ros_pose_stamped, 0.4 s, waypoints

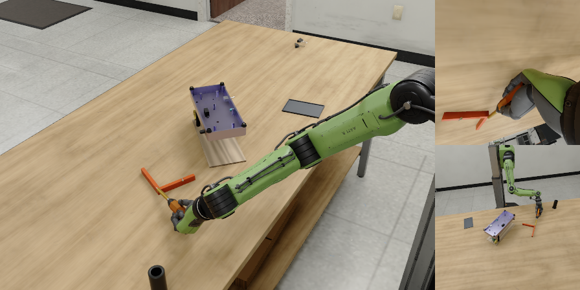R 391 -633 46, -24 -95 -22, 51 7 -86, 20, tips 15 30 124, 23 63 125, 7 67 125, -10 43 56. Base. Camera 964 127 937, -57 -59 -58, -70 71 -4
pose: {position: {x: 0.3907, y: -0.6329, z: 0.0461}, orientation: {x: 0.285, y: 0.726, z: -0.620, w: 0.080}}
gripper: {position: 0.0199}
thumb: {thumb_x: 0.0152, thumb_y: 0.0301, thumb_z: 0.1241}
index: {index_x: 0.0232, index_y: 0.0631, index_z: 0.1249}
middle: {middle_x: 0.0069, middle_y: 0.0669, middle_z: 0.1248}
ring: {ring_x: -0.0100, ring_y: 0.0429, ring_z: 0.0559}
base: {forward: 0.0000, left: 0.0000, turn_left: 0.000}

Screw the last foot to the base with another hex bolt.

pose: {position: {x: 0.3902, y: -0.6367, z: 0.0446}, orientation: {x: 0.285, y: 0.726, z: -0.621, w: 0.080}}
gripper: {position: 0.0048}
thumb: {thumb_x: 0.0174, thumb_y: 0.0581, thumb_z: 0.1131}
index: {index_x: 0.0212, index_y: 0.0511, index_z: 0.1207}
middle: {middle_x: 0.0059, middle_y: 0.0480, middle_z: 0.1162}
base: {forward: -0.0002, left: 0.0000, turn_left: 0.000}
